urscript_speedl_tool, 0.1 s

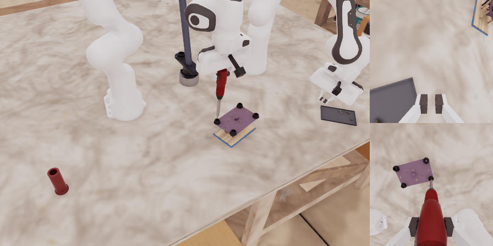R 131 635 896, 0 100 0, -88 0 -48, 37. L 599 852 1019, -48 84 -24, -81 -32 48, 11. Camera 1705, 0 70 72, 100 0 0

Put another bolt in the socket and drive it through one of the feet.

speedl(in_tool([0.000, 0.000, 0.000, 0.00, 0.00, 0.00]), a=5) # right
rq_move(168) # right
speedl(in_tool([-0.045, -0.099, -0.019, 0.36, -0.41, -0.44]), a=5) # left
rq_move(220) # left
